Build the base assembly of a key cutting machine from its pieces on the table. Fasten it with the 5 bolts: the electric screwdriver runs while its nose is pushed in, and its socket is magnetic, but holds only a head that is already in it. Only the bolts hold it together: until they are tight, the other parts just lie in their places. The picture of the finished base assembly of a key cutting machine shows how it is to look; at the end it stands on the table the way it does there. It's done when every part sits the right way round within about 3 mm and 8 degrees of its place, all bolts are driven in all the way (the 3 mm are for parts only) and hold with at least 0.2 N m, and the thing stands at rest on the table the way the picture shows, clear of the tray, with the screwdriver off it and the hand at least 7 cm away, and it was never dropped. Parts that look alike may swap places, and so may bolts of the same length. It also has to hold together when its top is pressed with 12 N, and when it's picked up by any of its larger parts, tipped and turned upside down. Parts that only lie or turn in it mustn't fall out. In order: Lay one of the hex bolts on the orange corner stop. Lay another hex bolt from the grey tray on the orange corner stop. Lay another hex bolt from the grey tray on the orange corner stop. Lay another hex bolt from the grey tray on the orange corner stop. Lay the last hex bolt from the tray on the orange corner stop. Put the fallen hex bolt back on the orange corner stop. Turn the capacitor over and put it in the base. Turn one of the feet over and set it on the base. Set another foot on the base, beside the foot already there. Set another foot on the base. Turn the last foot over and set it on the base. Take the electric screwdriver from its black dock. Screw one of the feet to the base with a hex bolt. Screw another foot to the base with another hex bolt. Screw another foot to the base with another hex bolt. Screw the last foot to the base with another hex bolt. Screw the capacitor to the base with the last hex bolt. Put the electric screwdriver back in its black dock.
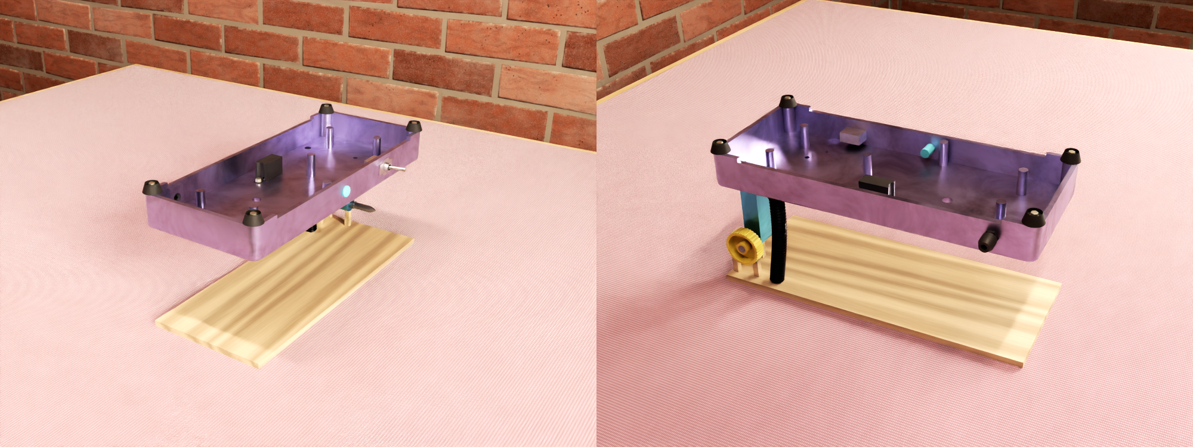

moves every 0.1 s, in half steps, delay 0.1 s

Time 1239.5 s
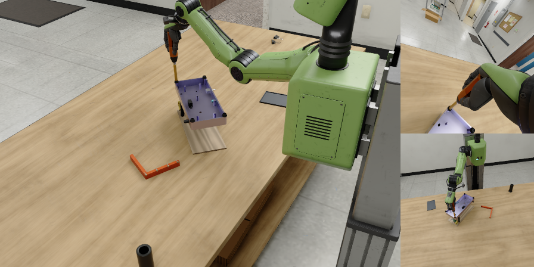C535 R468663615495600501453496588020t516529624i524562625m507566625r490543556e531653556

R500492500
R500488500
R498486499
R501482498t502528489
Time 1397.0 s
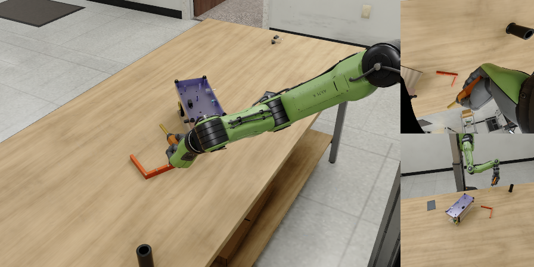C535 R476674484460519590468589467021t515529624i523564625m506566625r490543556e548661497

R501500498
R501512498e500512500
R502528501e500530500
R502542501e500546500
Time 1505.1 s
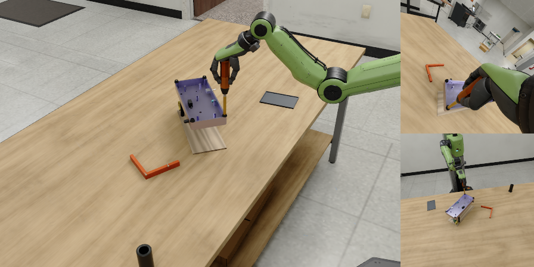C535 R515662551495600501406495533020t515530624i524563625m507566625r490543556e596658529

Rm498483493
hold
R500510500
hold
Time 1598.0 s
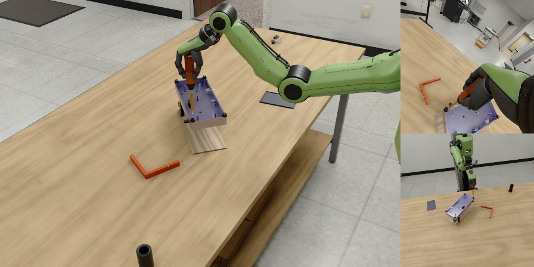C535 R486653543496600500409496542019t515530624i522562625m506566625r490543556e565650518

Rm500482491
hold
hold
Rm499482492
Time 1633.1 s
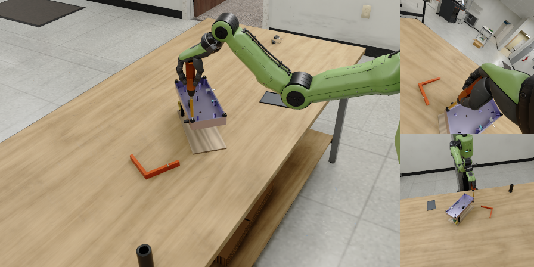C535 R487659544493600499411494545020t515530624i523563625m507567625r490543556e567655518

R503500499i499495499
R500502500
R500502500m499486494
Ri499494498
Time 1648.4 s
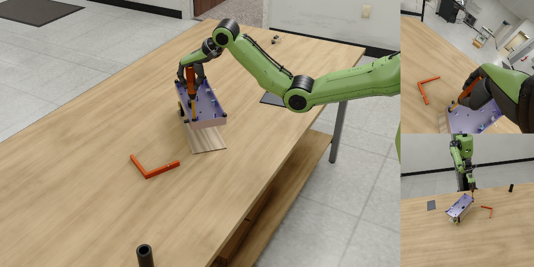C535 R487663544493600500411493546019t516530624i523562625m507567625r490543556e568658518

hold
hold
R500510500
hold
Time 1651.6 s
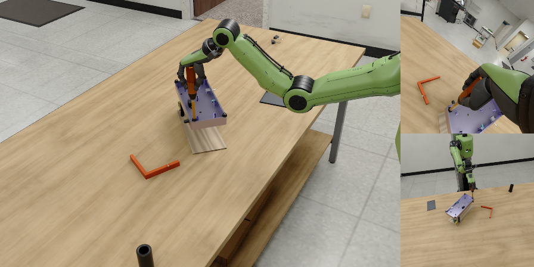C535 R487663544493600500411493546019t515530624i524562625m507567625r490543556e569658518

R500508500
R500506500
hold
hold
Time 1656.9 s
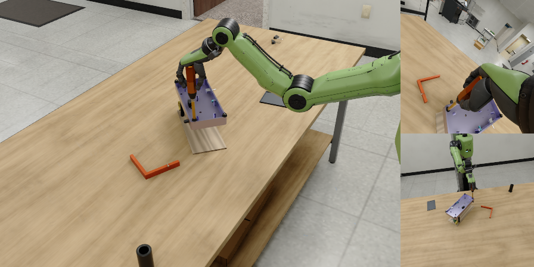C535 R487663545494600503410493542028t515526624i524568625m506568625r490540566e568658518

Rt500504500i500496500m500500501
Rt500499500m500501500
Rt500501500i500501501m500499500
Rt501511497i499496499m500493498r500500499
Rt502523493i498490497m499488496r500500497
Rt503531488i498486495m499484493
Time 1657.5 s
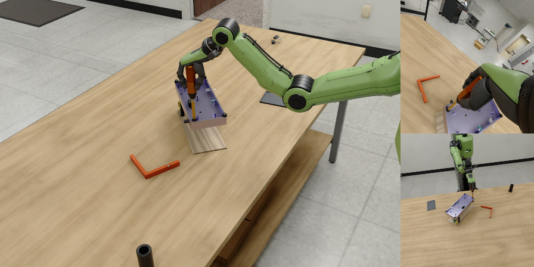C535 R487663545494600503410493542024t515528624i524565626m506567626r490540566e568658518

Rr500500497
Ri498487495r500500497
Rm500484494
Ri498487496r500500497
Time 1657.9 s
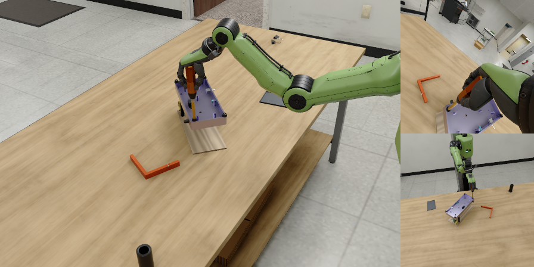C535 R487663545494600503410494542021t515529624i524564625m506566625r490540562e568658518

hold
Rr500501497
Rm499484493
Rr500501498
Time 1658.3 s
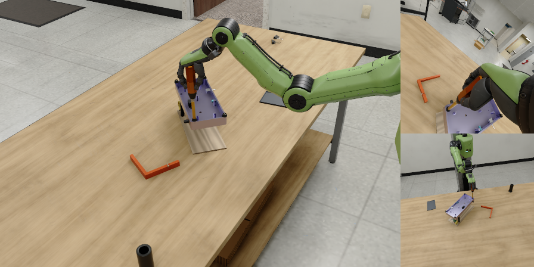C535 R487663545494600503410494542021t516529624i524564625m507566625r490541558e568658518

Rr500501499
R500502500500502500500r500501499
R504500501499504502500r500501499
R504496501499504504500
R504492500499504504500
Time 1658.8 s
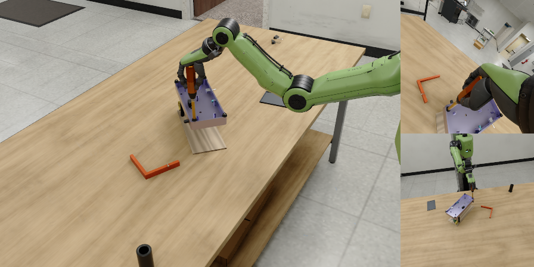C535 R488663545494600502410493543021t515529624i524564625m506566625r490543556e569658518

R504488500
R503484499
R500482500
R500484500
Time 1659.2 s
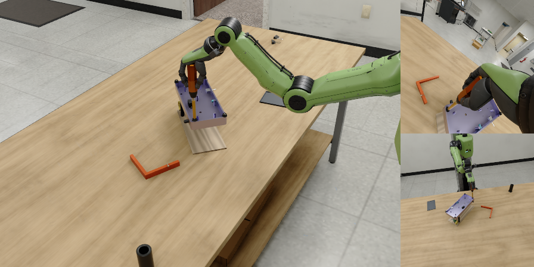C535 R488661545492600502411492545021t515529624i524564625m506566625r490543556e569658519

R502488501t502530488
hold
R501496498
hold
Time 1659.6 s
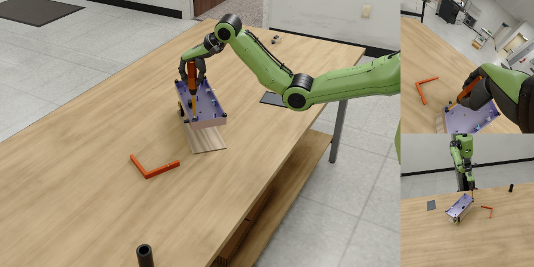C535 R488659545492600502411492545021t515529624i524564625m506567625r490543556e568657519

hold
hold
hold
hold
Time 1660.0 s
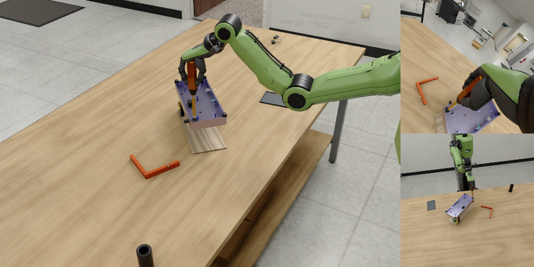C535 R488659545492600502411492545021t515529624i524563625m506567625r490543556e568657519

hold
hold
hold
hold
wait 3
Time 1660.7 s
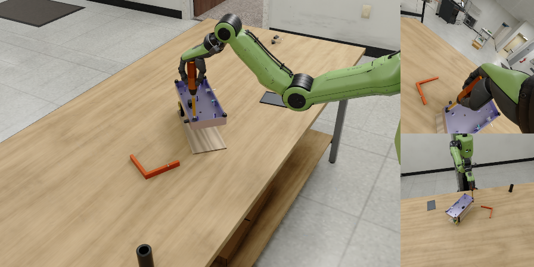C535 R488659545492600502411492545021t515529624i524563625m506567625r490543556e568657519

hold
hold
hold
hold
Ri498488496
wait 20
Rm499483492
hold
hold
Rt503530488
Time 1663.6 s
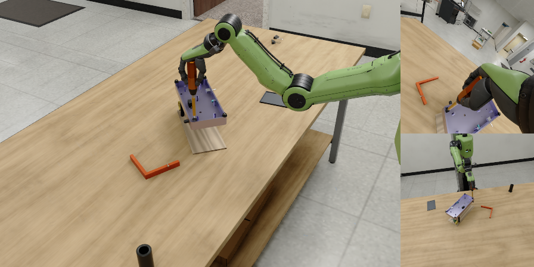C535 R488659545492600502411492545020t515529624i524564625m506566625r490543556e568657519

hold
hold
hold
hold
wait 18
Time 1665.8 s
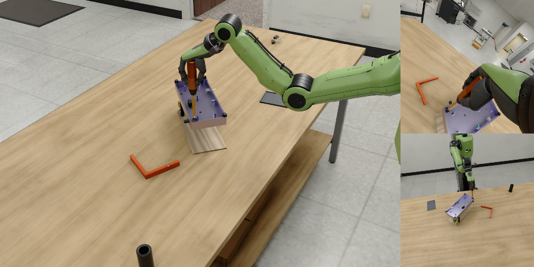C535 R488659545492600502411492545020t515529624i524564625m506566625r490543556e568657519

hold
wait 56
Ri498489496
hold
hold
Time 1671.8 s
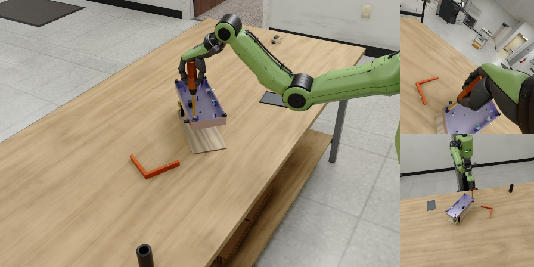C535 R488659545492600502411492545020t515529624i524564625m506566625r490543556e568657519

hold
hold
hold
Rt502529488
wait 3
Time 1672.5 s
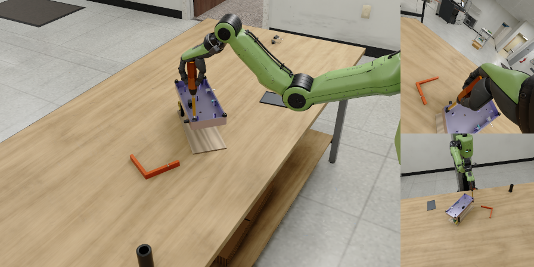C535 R488659545492600502411492545020t515530624i524564625m506566625r490543556e568657519

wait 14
Rm499482491
hold
hold
Rm500483492
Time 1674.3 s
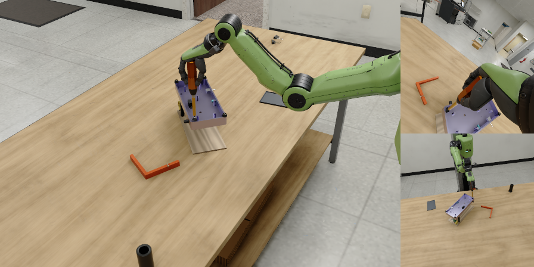C535 R488659545492600502411492545020t515530624i524564625m505566625r490543556e568657519

hold
hold
hold
hold
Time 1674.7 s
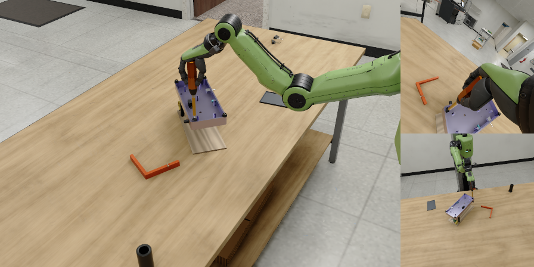C535 R488659545492600502411492545020t515530624i524564625m505566625r490543556e568657519

hold
hold
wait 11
Rt501529489i498489497
hold
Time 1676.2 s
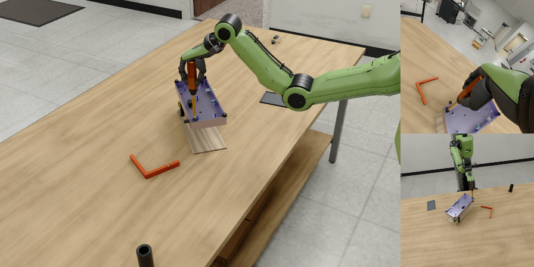C535 R488659545492600502411492545020t515530624i524564625m505566625r490543556e568657519

Rt501529488
hold
hold
hold
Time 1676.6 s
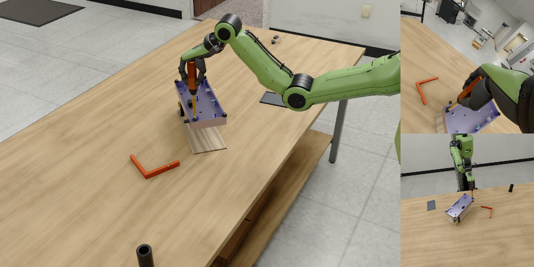C535 R488659545492600502411492545020t514529624i523564625m505566625r490543556e568657519

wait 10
Rt503529488
hold
hold
hold
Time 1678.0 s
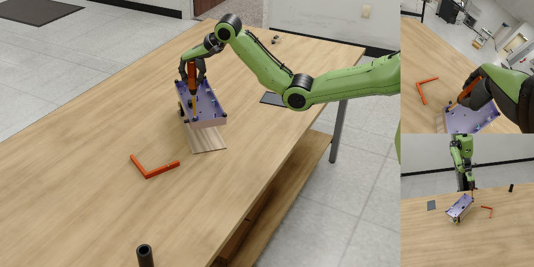C535 R488659545492600502411492545020t514530624i523564625m505566625r490543556e568657519

hold
hold
hold
hold
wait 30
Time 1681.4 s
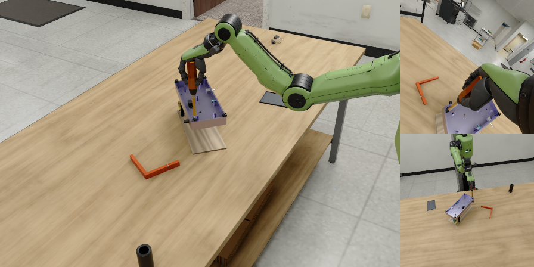C535 R488659545492600502411492545020t514530624i523564625m505566625r490543556e568657519

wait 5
Ri499488496
hold
hold
Ri498489496
hold
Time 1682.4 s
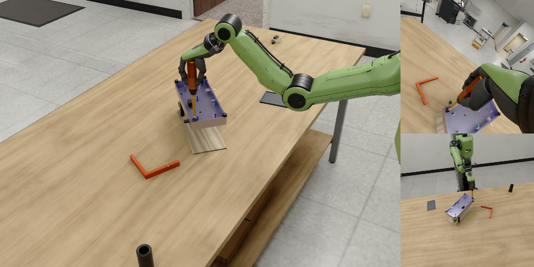C535 R488659545492600502411492545020t514530624i524563625m506566625r490543556e568657519

hold
hold
hold
hold
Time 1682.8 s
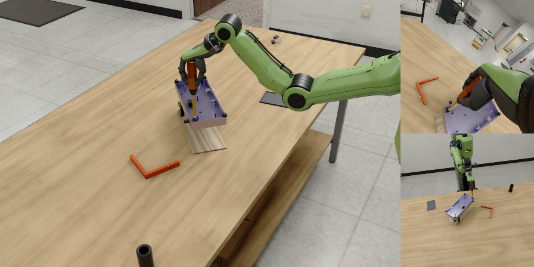C535 R488659545492600502411492545020t514530624i524563625m506566625r490543556e568657519

hold
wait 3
R501500498
R499500497
R497500497
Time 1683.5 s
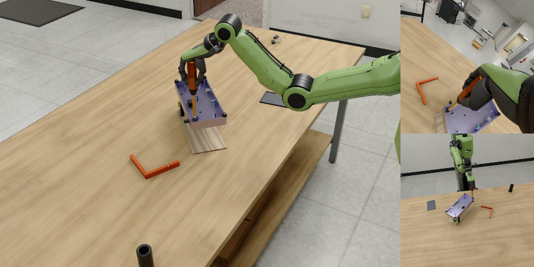C535 R488659545492600502411492545020t514530624i524563625m506566625r490543556e568657519

hold
R501498498500500500500
R499496497
R500496496
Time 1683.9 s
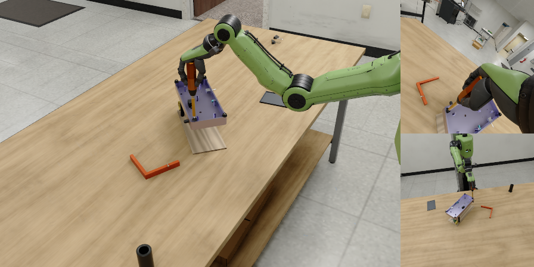C535 R488660545492600502411492545020t514530624i524563625m506566625r490543556e568657518

R500496496500498500500
R499496497
R499496497
R499496497
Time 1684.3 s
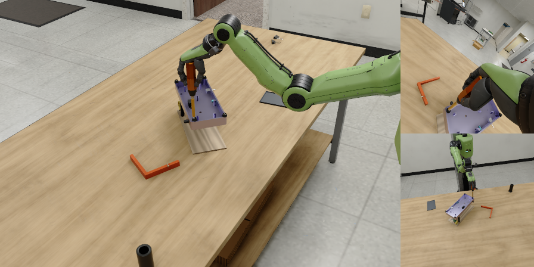C535 R487660544492600501411492544020t514530624i524563625m506566625r490543556e568657518

hold
hold
hold
hold
hold
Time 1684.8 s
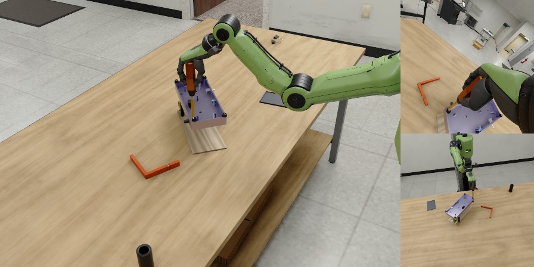C535 R487660544492600501410492544020t514530624i524563625m506566625r490543556e568657518

hold
hold
hold
hold
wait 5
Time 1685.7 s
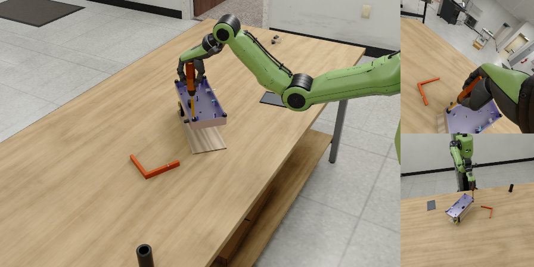C535 R487660544492600501410492544020t514530624i524563625m506566625r490543556e568657518

hold
hold
Rt503529488
hold
hold
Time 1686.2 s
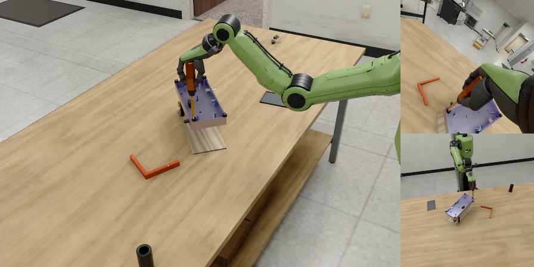C535 R487660544492600501410492544020t514530624i524563625m506566625r490543556e568657518

hold
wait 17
Rm500482491
hold
hold
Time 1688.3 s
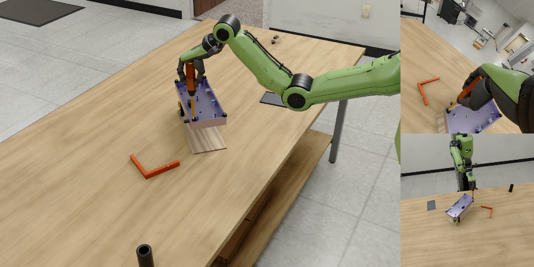C535 R487660544492600501410492544020t515529624i524563625m506566625r490543556e568657518

hold
hold
hold
Rt503530488
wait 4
Rt504529488
hold
Ri498488496
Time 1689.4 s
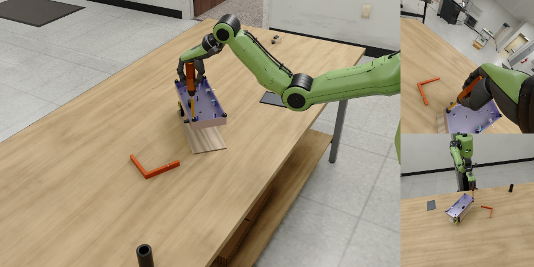C535 R487660544492600501410492544020t515529624i524563625m506566625r490543556e568657518

hold
hold
hold
Rt502530488
Rm499483492
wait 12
R501498498
R499498497
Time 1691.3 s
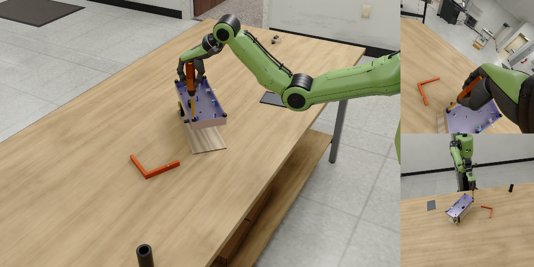C535 R487660544492600501410492544020t515530624i524563625m506566625r490543556e568657518

Rt502529488
R498496499502498501500
R499496497
R497496497
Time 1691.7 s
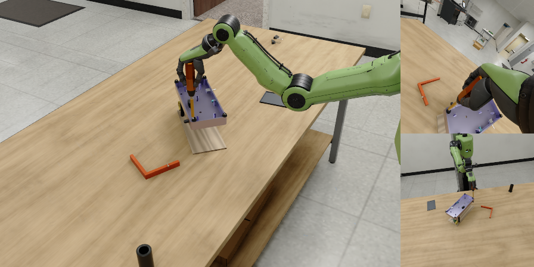C535 R487660544492600501410492544020t515530624i524563625m506566625r490543556e568657518

R497498497
R499498497500500500500
R500498496
hold
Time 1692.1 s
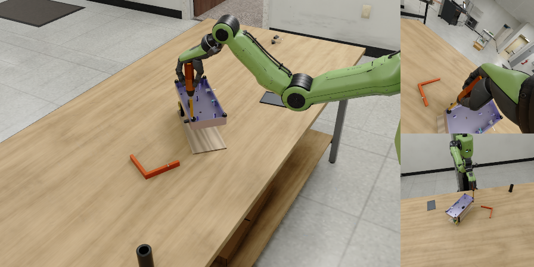C535 R486659543492600502410492543020t515530624i524563625m506566625r490543556e567656518

R497498497500500500500
hold
R497500497500498500500
R497500497t502529488
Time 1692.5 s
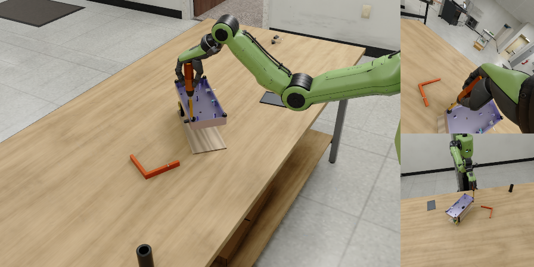C535 R486659543492600501410492543020t515530624i524563625m506566625r490543556e567656517

hold
hold
hold
hold
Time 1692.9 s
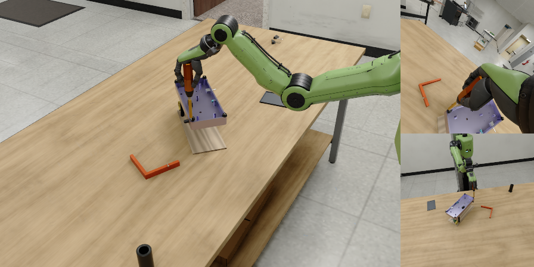C535 R485660543492600501410492542020t515530624i524563625m506566625r490543556e567656517

hold
hold
hold
hold
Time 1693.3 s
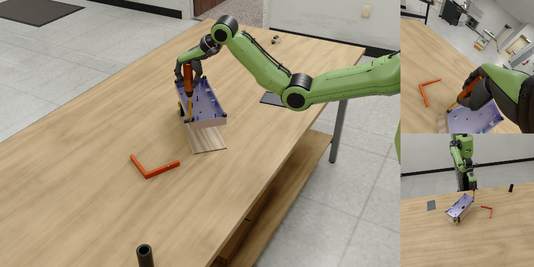C535 R485660542492600501410492542020t515530624i524563625m506566625r490543556e567656517

hold
hold
Rt501529488
hold
hold
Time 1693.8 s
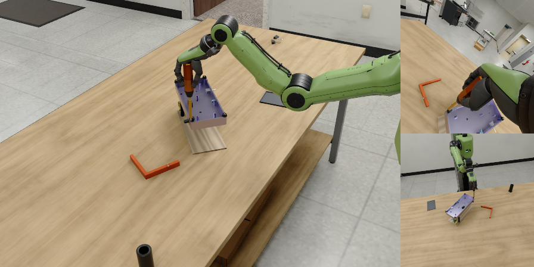C535 R485660542492600501410492542020t515530624i524563625m506566625r490543556e567656517

hold
Rt502529488
hold
hold
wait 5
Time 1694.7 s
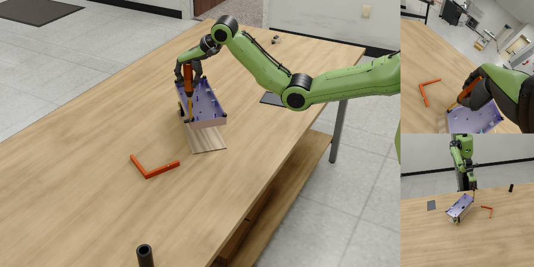C535 R485660542492600501410492542020t514530624i524563625m506567625r490543556e567656517

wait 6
Rt503529488
hold
hold
hold
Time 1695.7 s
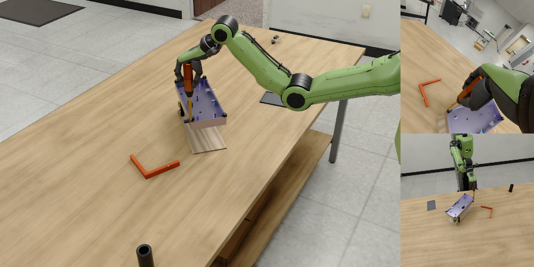C535 R485660542492600501410492542020t515530624i524563625m506567625r490543556e567656517

hold
hold
hold
hold
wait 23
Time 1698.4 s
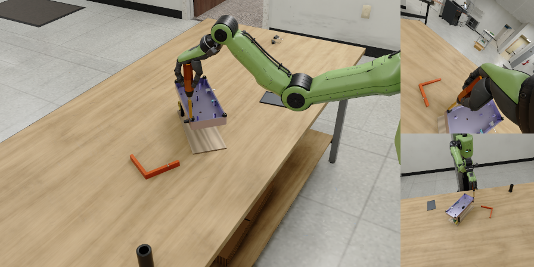C535 R485660543492600501410492542020t515530624i524563625m506567625r490543556e567656517

hold
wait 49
Ri497488496
hold
Ri498488496
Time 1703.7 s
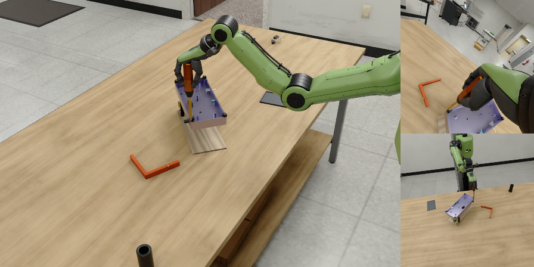C535 R485660543492600501410492542020t515530624i523563625m506567625r490543556e567656517

hold
hold
hold
hold
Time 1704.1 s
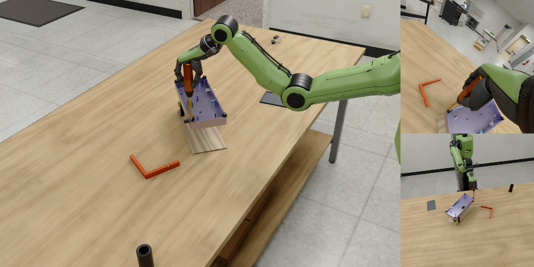C535 R485660543492600501410492542020t515530624i523564625m506566625r490543556e567656517

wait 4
R501496503500502500500
R503496503
R504496501
R504496501
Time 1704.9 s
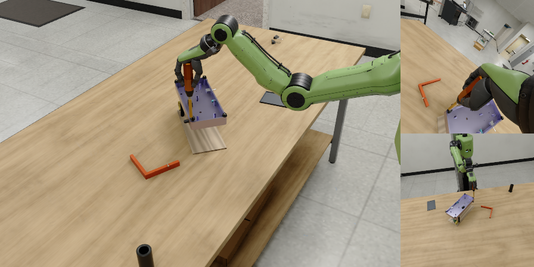C535 R485659543492600501410492543020t515530624i523564625m506566625r490543556e567656517

hold
R502498501
R504498501500502500500
hold
